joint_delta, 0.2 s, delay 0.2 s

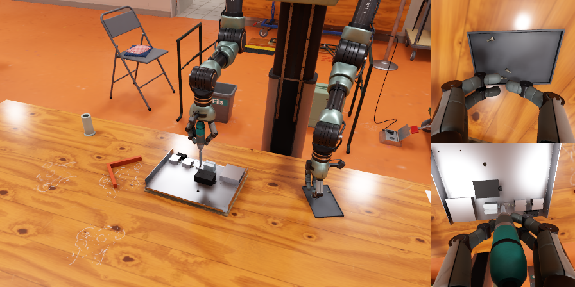R joints 3 -2 88 -4 -90 94, 437 -234 143, 1 -3 -100, -6 -100 3, 19, tips 0 -18 145, 12 20 146, -12 16 146. L joints 12 -7 54 -7 -66 -156, 442 171 26, 0 0 -100, 94 33 0, 7, tips 0 12 130, 12 -11 131, -12 -11 131. Torso joints 932. Base. Camera 1380 127 827, -78 -26 -57, -32 95 2

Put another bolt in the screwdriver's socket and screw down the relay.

R501499490499511501485t500524489i500476489m500486494 L500500500500500500501t500500500i500500500m500500500 B500500500
